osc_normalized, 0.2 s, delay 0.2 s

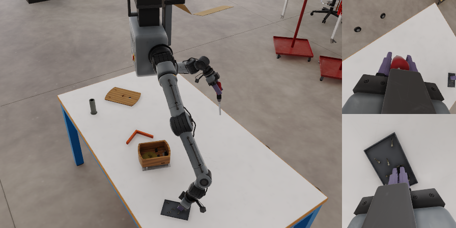R 62 -673 779, -27 23 -93, 66 75 0, 8. L 427 -101 1091, 50 -36 -78, -43 -89 14, 39. Base. Camera -236 -1652 2277, 17 75 -64, 98 -20 3

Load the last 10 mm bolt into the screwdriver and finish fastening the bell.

[0.000, 0.000, 0.000, 0.000, 0.000, 0.000, 0.99, 0.000, 0.000, 0.000, 0.000, 0.000, 0.000, 0.99, 0.000, 0.000, 0.000]
